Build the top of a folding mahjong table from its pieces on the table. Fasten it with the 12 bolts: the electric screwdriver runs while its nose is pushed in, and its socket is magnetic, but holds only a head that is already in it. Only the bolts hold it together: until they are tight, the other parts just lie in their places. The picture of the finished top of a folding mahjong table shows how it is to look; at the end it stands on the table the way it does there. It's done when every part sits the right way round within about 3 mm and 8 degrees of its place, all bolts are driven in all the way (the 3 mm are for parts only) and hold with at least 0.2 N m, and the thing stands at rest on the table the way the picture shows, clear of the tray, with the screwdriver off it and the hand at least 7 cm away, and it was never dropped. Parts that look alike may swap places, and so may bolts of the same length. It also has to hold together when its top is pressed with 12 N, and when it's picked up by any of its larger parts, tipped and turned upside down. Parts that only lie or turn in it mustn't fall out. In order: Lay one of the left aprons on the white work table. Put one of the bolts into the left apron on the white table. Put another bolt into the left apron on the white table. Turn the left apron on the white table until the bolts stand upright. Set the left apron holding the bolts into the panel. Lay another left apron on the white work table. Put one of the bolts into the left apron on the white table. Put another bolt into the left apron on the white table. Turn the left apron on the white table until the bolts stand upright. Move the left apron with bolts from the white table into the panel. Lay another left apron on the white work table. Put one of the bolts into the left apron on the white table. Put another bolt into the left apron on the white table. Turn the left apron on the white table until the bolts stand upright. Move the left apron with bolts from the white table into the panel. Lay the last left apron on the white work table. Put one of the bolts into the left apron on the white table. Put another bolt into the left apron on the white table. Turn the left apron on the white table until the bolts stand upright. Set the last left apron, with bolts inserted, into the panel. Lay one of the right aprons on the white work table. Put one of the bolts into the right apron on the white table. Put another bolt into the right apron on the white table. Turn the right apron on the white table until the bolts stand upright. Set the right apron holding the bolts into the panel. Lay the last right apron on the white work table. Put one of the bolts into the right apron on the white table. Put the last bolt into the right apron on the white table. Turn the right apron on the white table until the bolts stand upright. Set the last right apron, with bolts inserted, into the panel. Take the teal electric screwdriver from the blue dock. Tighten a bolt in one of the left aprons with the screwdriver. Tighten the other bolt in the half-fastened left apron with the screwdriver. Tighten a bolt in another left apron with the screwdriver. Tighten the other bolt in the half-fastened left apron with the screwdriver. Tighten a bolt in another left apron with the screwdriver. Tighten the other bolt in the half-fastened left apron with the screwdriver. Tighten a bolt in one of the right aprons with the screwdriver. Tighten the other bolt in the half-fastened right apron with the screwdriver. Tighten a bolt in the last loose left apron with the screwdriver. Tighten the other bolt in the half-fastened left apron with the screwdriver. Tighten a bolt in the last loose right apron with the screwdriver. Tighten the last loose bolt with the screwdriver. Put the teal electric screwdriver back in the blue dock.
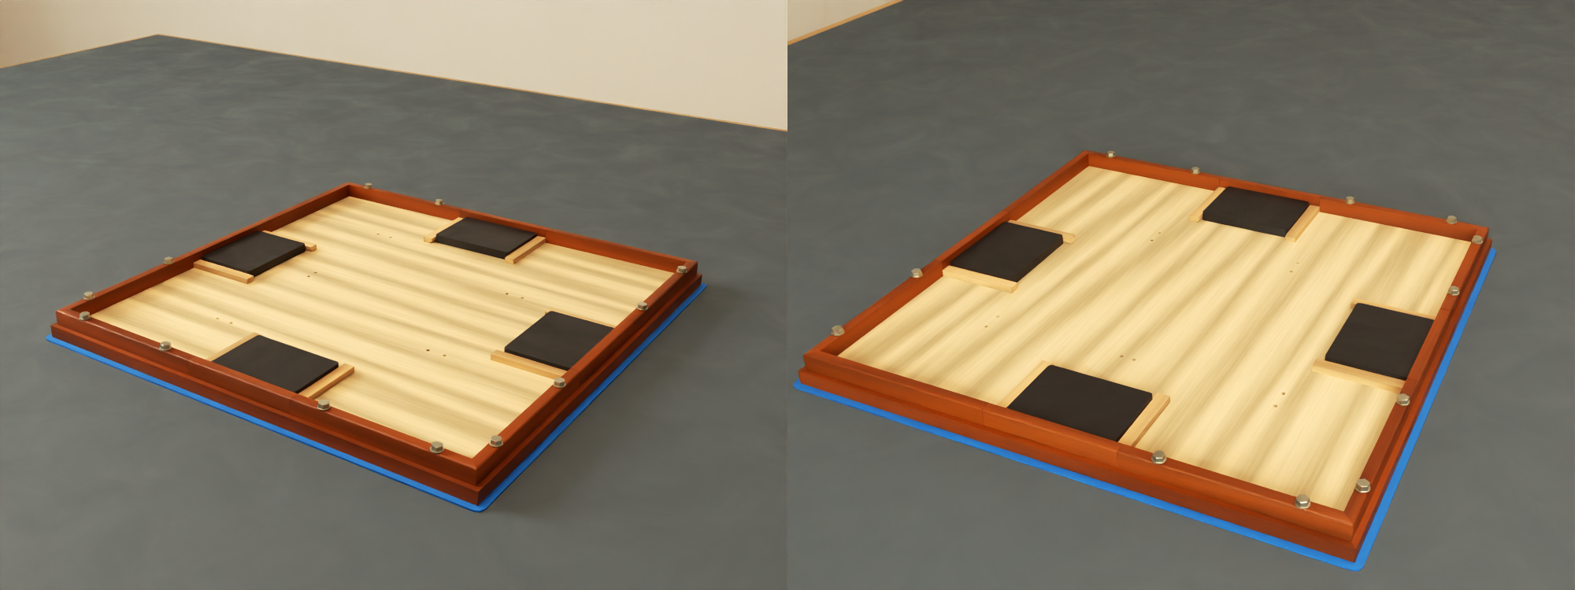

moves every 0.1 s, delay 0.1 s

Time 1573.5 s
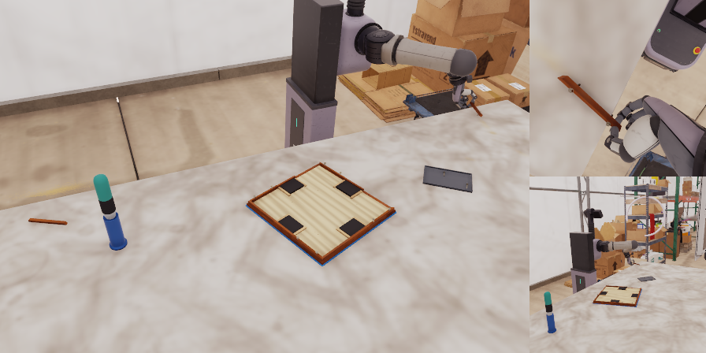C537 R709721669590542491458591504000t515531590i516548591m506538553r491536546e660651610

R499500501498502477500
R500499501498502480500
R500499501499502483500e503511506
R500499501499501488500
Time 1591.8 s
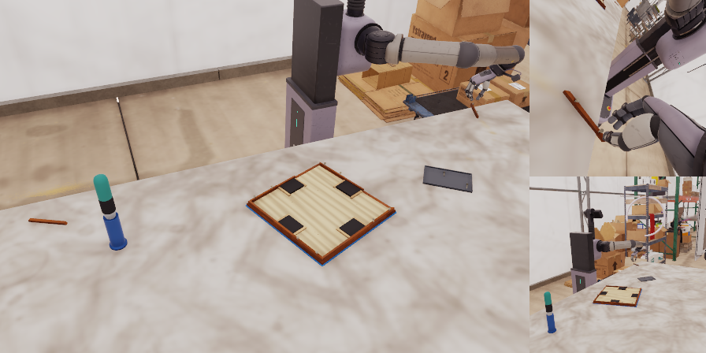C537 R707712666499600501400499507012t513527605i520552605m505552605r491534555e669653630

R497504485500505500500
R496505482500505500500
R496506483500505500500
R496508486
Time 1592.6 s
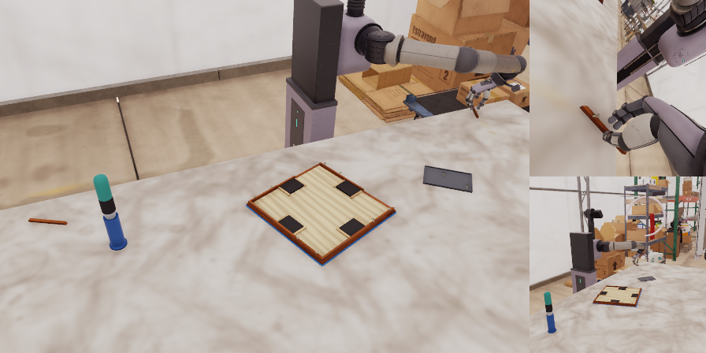C537 R706717657499600500401499515012t513527605i520552605m505552605r491534555e667654623

R499507501
R499505501
hold
R500501500
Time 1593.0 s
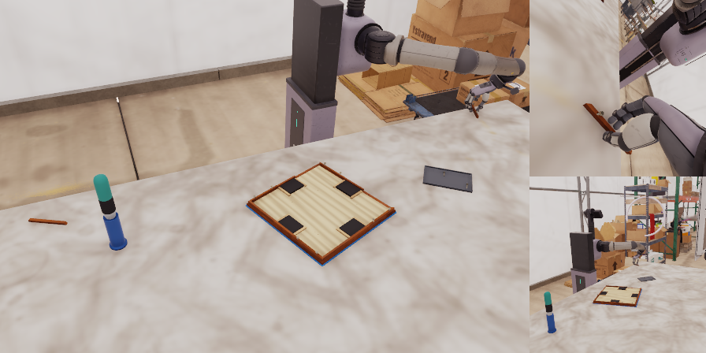C537 R706720657499600500401499515012t513527605i520551605m505552605r491534555e667655624

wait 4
Rt500502500i500499500m500499500
Rt500507500i500495500m500495500
R500500500
R500499500t500507500i500494500m500495500
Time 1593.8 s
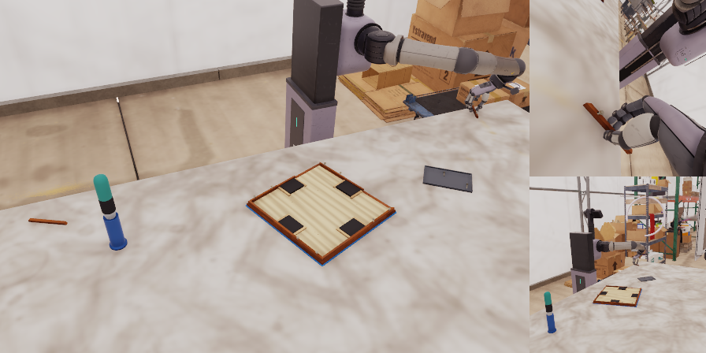C537 R706720657499600500401499515007t513530605i520551606m505549606r491534555e667655624

Rt500503499i500493499m500494499
Rt500503499i499495499m500499499
Rt501508497i499496498m500497498r500500499
R500498501t501512496r500500497
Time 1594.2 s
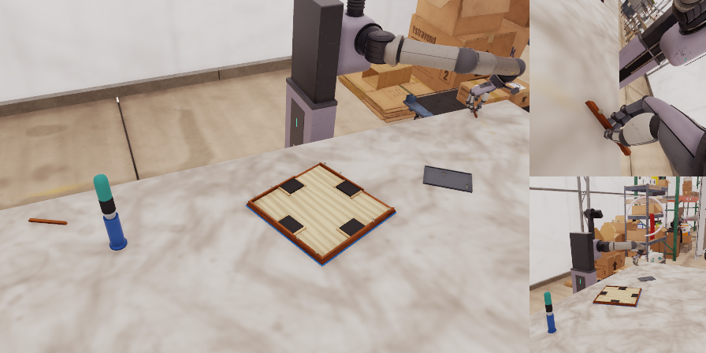C537 R706719657499600500401499515003t512531605i521547606m505547606r491534555e667655624

R500496501m500496498
R499493501t501510497i499496499
R499490501t501509497r500500498
R499491500r500500498
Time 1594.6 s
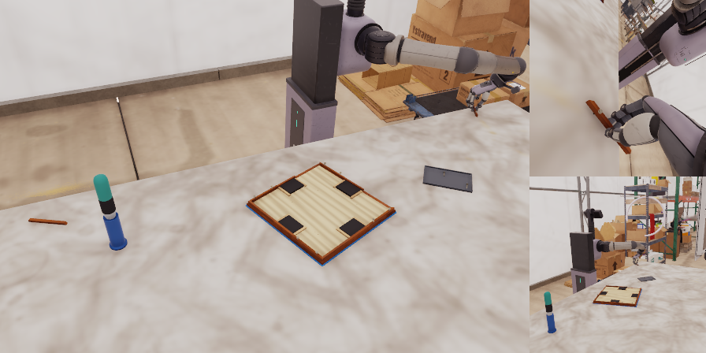C537 R706718657499600500401499515002t513533605i521548606m506547605r491534552e667655624

R499492500r500500498
Rr500501498
R499497501
Rr500501498
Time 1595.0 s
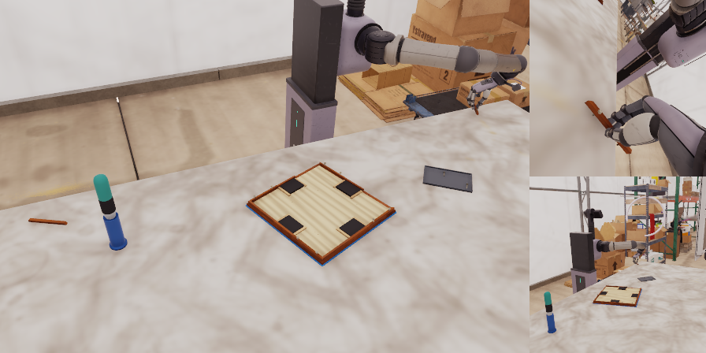C537 R706716657499600500401499515002t513533605i521548606m506547605r491535550e667654623

hold
Rr500501499
hold
hold
hold
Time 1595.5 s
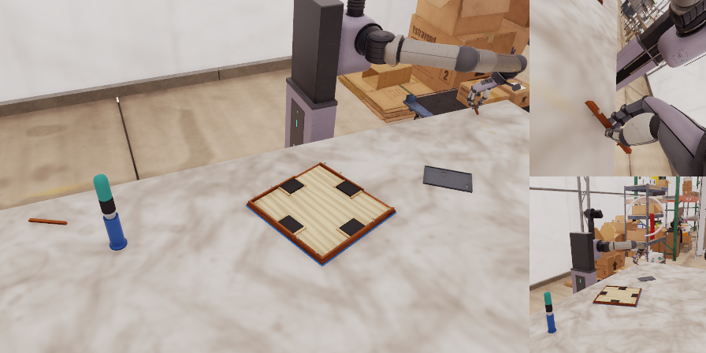C537 R706716657499600500401499515002t513533605i521548606m506547605r491536548e667654623

hold
hold
Rt502509497
hold
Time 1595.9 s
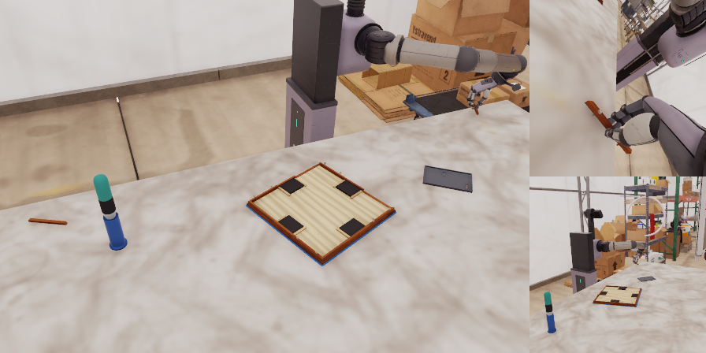C537 R706716657499600500401499515002t513533605i521548606m506547605r491536548e667654623

hold
Rt501509497
hold
hold
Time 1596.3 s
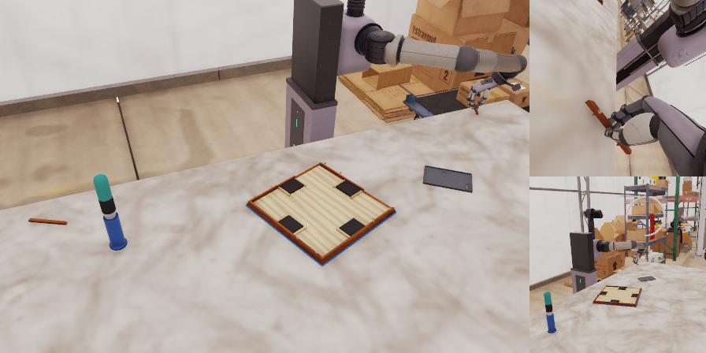C537 R706716657499600500401499515002t513533605i521548606m506547605r491536548e667654623

hold
hold
hold
hold
hold
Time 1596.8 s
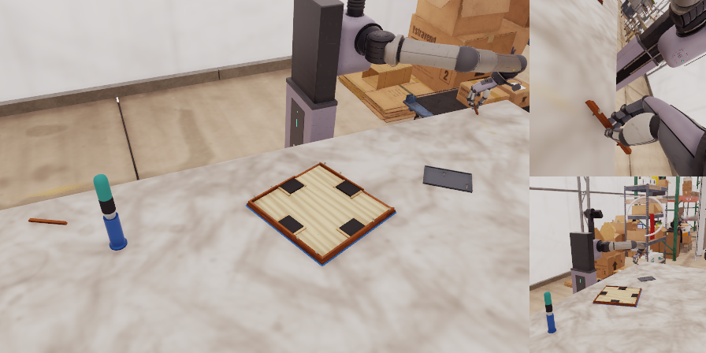C537 R706716657499600500401499515002t513533605i521548606m506547605r491536548e667654623

hold
hold
hold
hold
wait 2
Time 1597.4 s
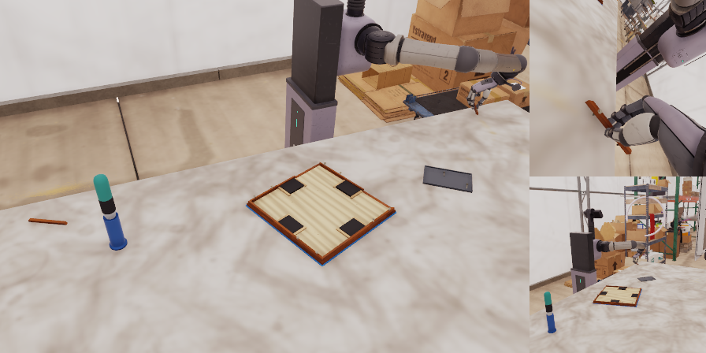C537 R706716657499600500401499515002t513533605i521548606m506547605r491536548e667654623

Rm499495498
hold
hold
hold
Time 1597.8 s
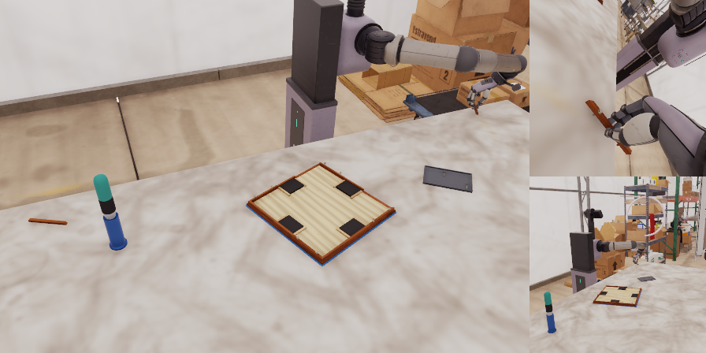C537 R706716657499600500401499515002t513533605i521548606m505547605r491536548e667654623

hold
R499493501m500496498
R499484501
R499469500500501499500
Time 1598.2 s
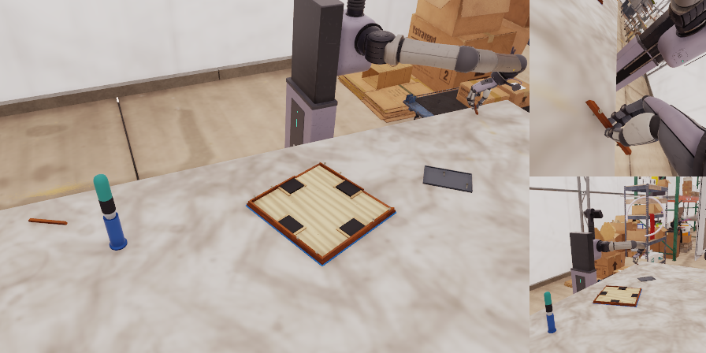C537 R706715657499600500401499515002t513533605i521548606m505547605r491536548e667653623

R499457499500502499500e496486492
R499457497500507500500
R499466495500514500500
R500480493500522500500
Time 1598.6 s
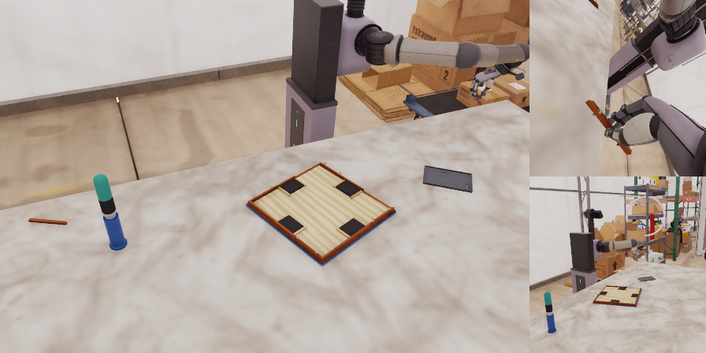C537 R706702656500600500402500520002t513533605i521548606m506547605r491536548e665648619

R500491492500527500500
R500498492500530501500
R499500491500531501500
R499500491500531500500
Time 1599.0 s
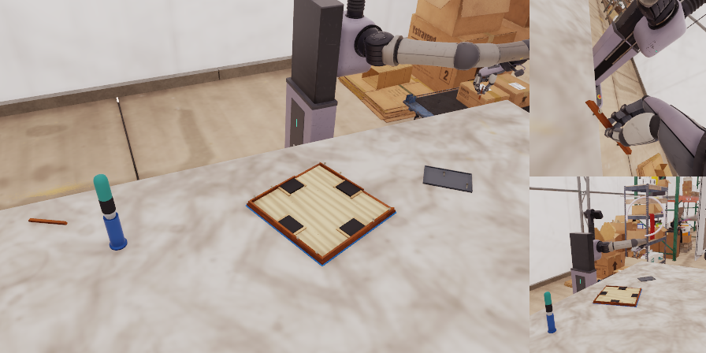C537 R707699654499600500413499549002t513533605i521548606m506547605r491536548e662648612

R500499490500531500500
R500499490500531500500
R500499491500531500500
R500499491501531499500
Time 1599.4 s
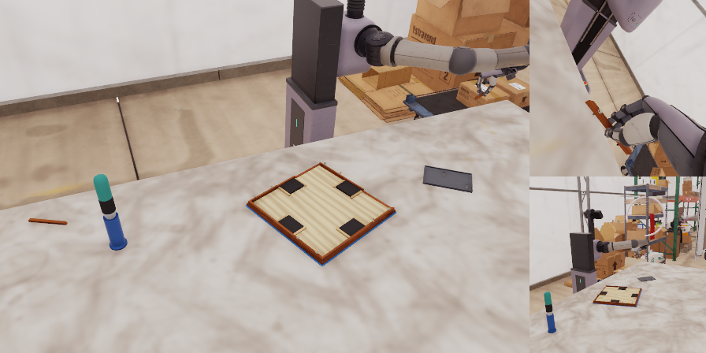C537 R707699650499600500437499578002t513533605i521548606m506547605r491536548e656648604

R500499491500530499500
R500499491500530500500
R500499491500531500500
R499499491501531500500
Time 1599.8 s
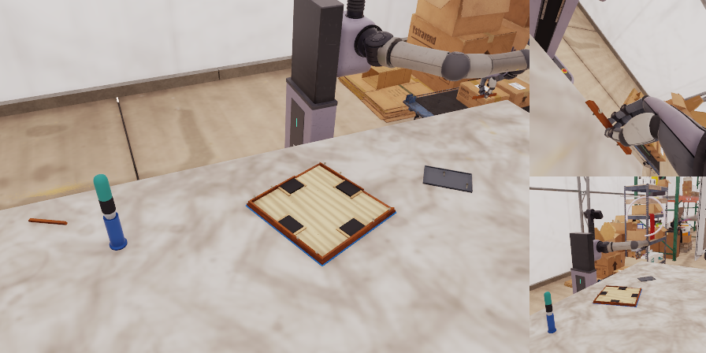C537 R707699647499600500470499595002t513533605i521548606m506547605r491536548e648650596

R499499491501531500500
R500499491500531500500
R500499491500531500500
R500499491500531500500
